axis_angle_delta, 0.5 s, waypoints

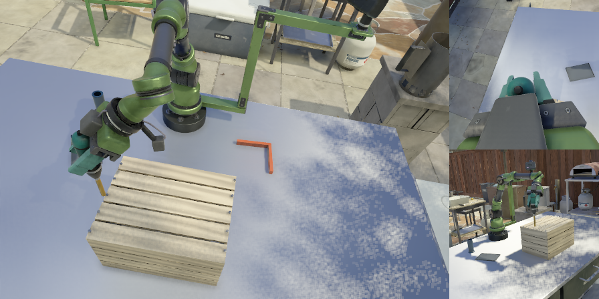R 510 -101 356, 28 -65 -71, -92 -40 0, 39. Camera 820 168 840, -64 1 -77, -13 98 12

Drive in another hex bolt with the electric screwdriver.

position: 3.8 0.1 0.0; rotation: -0.04 0.01 1.00 4.5; gripper: 2.9
